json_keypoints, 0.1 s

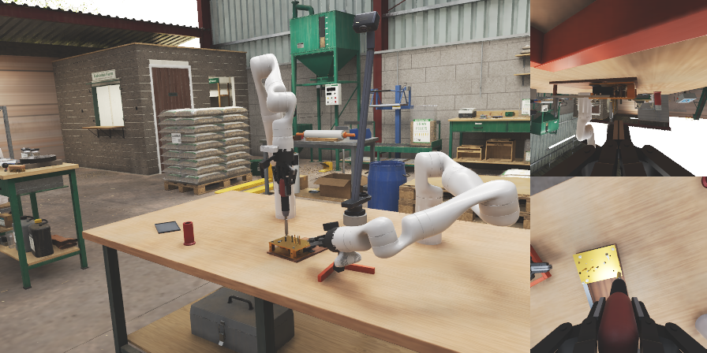R 387 -76 984, 1 0 -100, -34 -94 -1, 35. L 482 111 846, -33 -90 -29, 94 -34 0, 0. Camera 1568 829 1297, -75 -63 -18, -64 77 -5
{"right": {"points": [384.9, -76.6, 1103.6, 396.0, -50.0, 983.8, 377.1, -102.1, 983.4]}, "left": {"points": [521.4, 218.5, 880.7, 491.4, 107.2, 845.9, 472.6, 114.0, 845.9]}}

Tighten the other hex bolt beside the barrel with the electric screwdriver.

{"right": {"points": [384.9, -76.0, 1101.7, 394.4, -54.0, 981.9, 378.8, -96.9, 981.5]}, "left": {"points": [521.4, 218.4, 880.7, 491.5, 107.0, 845.9, 472.7, 113.9, 845.9]}}
